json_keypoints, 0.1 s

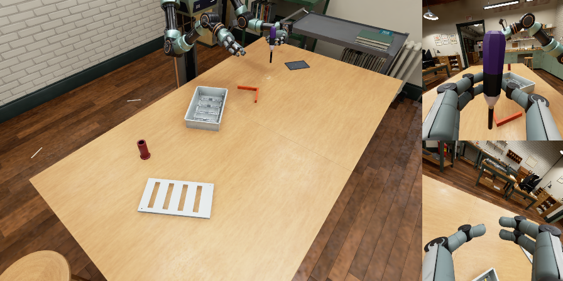R 701 -399 364, 92 -14 -36, 6 -87 49, 20, tips 0 -19 129, 12 18 131, -12 18 131. L 634 2 265, 14 -99 3, -98 -15 -14, 24, tips 0 20 145, 12 -21 146, -12 -21 146. Base. Camera 1268 -1254 877, -46 52 -72, 76 66 -1
{"right": {"points": [590.4, -382.1, 407.2, 699.9, -381.8, 354.5, 702.2, -416.3, 373.8], "thumb": [0.0, -19.1, 129.0], "index": [11.5, 17.6, 130.8], "middle": [-11.5, 17.5, 130.8]}, "left": {"points": [616.7, 120.6, 261.8, 612.3, -1.4, 261.9, 655.6, 5.1, 268.1], "thumb": [0.0, 20.4, 145.3], "index": [11.5, -21.0, 146.5], "middle": [-11.5, -20.8, 146.0]}, "base": [0.0, 0.0, 0.000]}

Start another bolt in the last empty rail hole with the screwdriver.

{"right": {"points": [590.3, -382.8, 407.1, 699.9, -382.5, 354.3, 702.1, -416.9, 373.6], "thumb": [0.0, -18.4, 129.0], "index": [11.5, 17.2, 130.7], "middle": [-11.5, 17.2, 130.8]}, "left": {"points": [616.6, 120.0, 262.4, 619.3, -0.9, 263.4, 648.3, 3.4, 267.6], "thumb": [0.0, -2.6, 135.3], "index": [11.5, -1.8, 138.9], "middle": [-11.5, -3.5, 139.8]}, "base": [1.7, 32.8, 0.000]}
